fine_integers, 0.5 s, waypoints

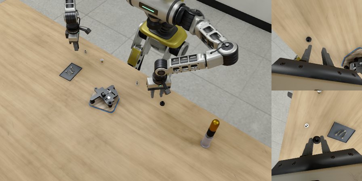R 378 -299 90, 1 -1 -100, 77 64 0, 25. L 375 260 91, 1 -1 -100, 72 -69 1, 34. Base. Camera 1108 647 1228, -49 -34 -80, -60 80 2
37807,-29947,9013,13249,28398,-56,2503,37452,25956,9108,28813,12277,153,3430,0,0,0

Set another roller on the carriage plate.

42835,-13886,10992,13238,28429,-55,1761,34736,28627,6469,28415,13289,84,3430,-3,-11,-5
